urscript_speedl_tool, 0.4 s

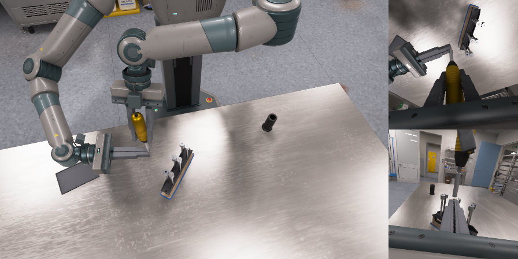R -141 741 334, 99 9 8, 8 0 -100, 2. L -134 611 325, -3 91 -41, 100 -1 -9, 33. Camera 922, 2 87 50, 100 -3 0

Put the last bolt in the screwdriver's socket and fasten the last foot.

speedl(in_tool([0.002, 0.000, 0.001, 0.00, 0.00, 0.00]), a=5) # right
rq_move(255) # right
speedl(in_tool([0.003, -0.003, 0.011, 0.00, 0.00, 0.00]), a=5) # left
rq_move(254) # left
